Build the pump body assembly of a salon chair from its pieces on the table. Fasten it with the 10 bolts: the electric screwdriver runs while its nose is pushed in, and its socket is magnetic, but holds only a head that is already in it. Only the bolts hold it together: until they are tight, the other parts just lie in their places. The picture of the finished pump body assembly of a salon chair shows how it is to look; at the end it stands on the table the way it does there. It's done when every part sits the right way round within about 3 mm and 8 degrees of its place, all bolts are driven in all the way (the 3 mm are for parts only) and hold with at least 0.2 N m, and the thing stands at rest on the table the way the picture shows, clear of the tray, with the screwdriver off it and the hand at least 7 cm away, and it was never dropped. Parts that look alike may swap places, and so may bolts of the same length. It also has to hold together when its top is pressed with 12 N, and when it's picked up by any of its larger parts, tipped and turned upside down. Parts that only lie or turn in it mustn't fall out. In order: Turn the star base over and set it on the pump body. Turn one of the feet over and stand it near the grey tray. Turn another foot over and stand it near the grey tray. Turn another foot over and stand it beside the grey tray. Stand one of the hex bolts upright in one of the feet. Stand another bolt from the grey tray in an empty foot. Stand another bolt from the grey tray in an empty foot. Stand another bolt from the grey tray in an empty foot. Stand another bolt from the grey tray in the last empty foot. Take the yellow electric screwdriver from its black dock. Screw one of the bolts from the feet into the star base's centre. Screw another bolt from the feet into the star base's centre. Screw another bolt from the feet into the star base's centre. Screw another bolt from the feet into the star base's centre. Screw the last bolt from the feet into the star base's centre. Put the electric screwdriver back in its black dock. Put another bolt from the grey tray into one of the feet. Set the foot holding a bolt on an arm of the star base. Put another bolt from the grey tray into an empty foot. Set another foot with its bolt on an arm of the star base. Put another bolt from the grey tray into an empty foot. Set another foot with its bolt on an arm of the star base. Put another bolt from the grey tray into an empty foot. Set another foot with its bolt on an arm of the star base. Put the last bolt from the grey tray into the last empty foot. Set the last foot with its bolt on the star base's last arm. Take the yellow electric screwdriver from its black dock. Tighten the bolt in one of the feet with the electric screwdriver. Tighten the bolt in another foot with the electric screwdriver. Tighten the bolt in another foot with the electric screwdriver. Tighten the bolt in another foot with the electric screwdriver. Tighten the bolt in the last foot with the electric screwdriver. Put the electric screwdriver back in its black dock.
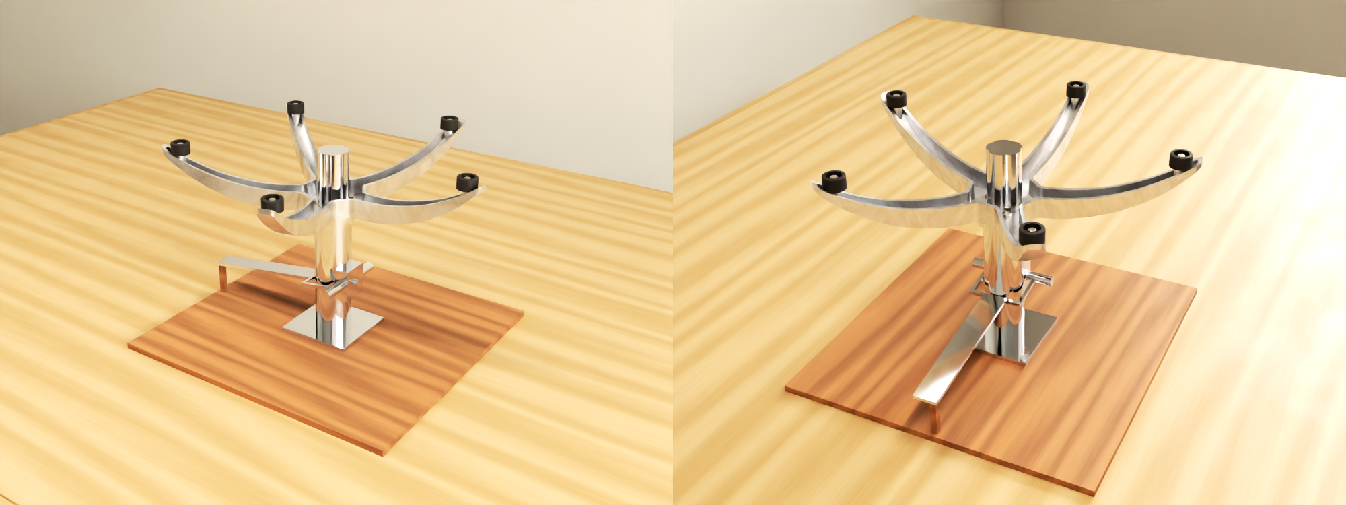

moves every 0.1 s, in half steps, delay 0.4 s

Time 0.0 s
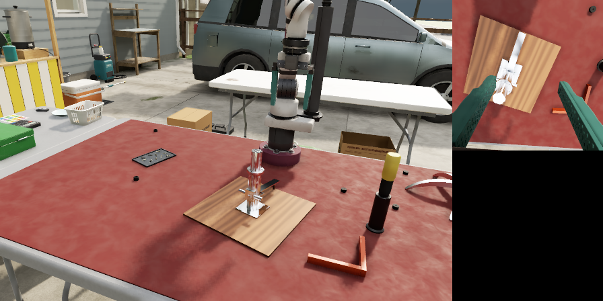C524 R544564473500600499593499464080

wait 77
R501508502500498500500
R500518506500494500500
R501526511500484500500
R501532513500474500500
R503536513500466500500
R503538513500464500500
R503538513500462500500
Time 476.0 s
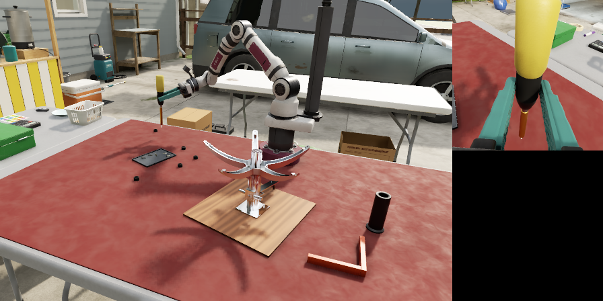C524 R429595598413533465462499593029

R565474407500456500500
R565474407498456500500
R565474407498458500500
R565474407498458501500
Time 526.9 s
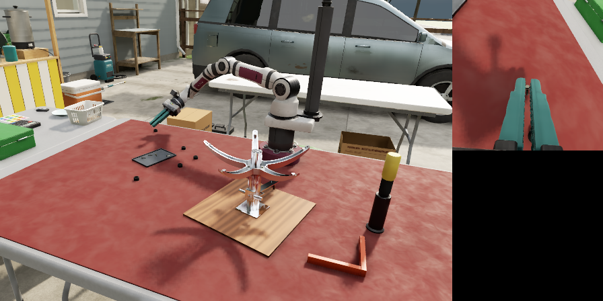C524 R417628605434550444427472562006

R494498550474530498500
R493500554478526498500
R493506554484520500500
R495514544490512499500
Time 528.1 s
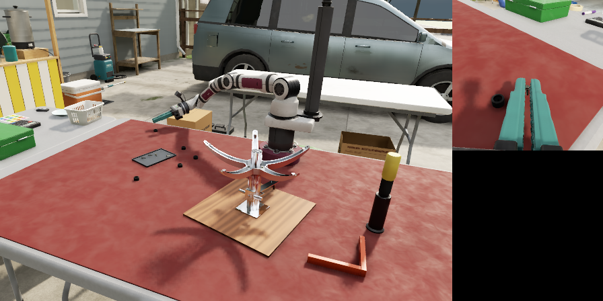C524 R414631628414532460459502591006

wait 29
R504500493
R508500484
R514502470
R518502463
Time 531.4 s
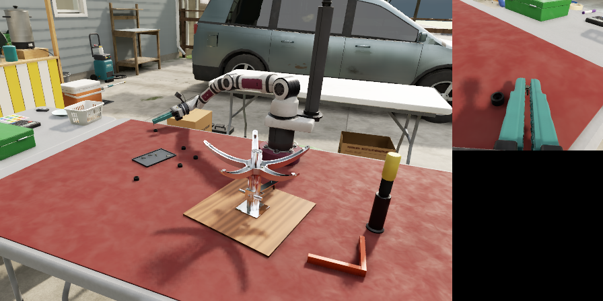C524 R414632628414532460459502591006

R517502465
R515502473
R508506484
R504510491
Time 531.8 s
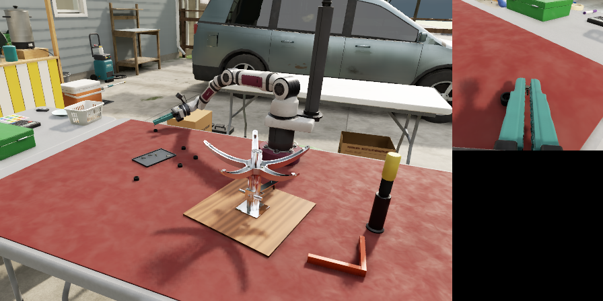C524 R416632624414532461460502591006

R501510496
R500506500
R500506500
hold
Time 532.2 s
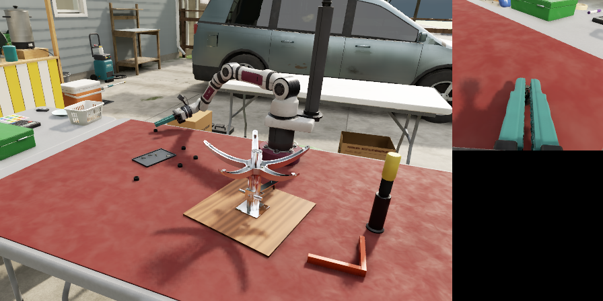C524 R418633619414532461459502591006

R499504498
hold
R498504500
R498504500
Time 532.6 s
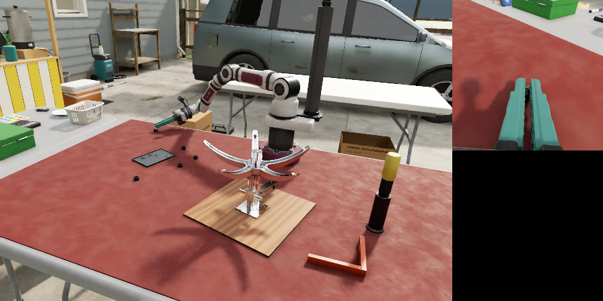C524 R418635619414532460459502591006

R499504498
R499504498
hold
hold
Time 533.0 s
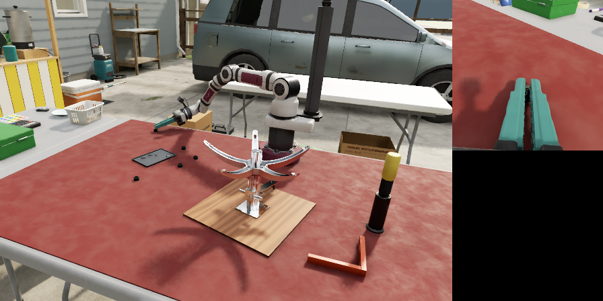C524 R418635618414532460459502591006

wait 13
R498502500
R498498500
hold
hold
hold
hold
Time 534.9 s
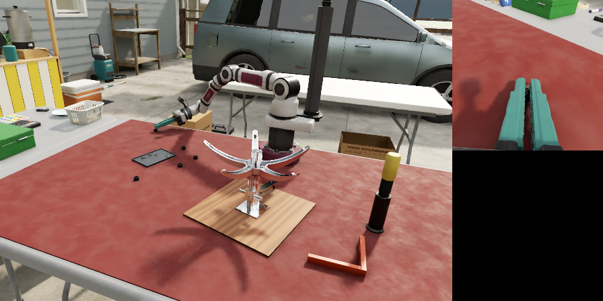C524 R418635618414532460459502591006

R500502498
R500504498
R500504500
R500504500
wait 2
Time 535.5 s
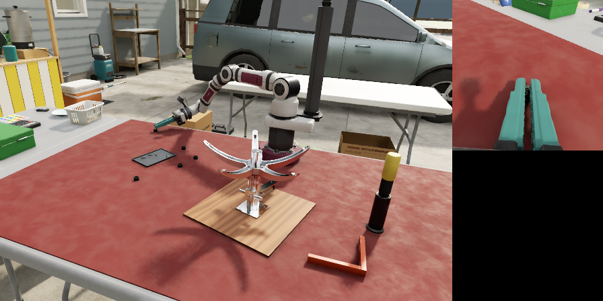C524 R418635618414532460459502591006

hold
hold
hold
hold
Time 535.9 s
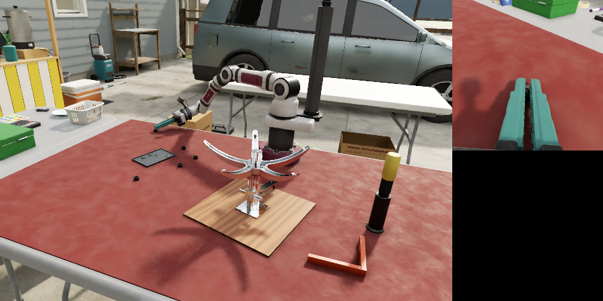C524 R418636618414532460459502591006

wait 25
R500500500500500500515
R500500500500500500508
hold
hold
hold
R500496500
R500490500
R500482500
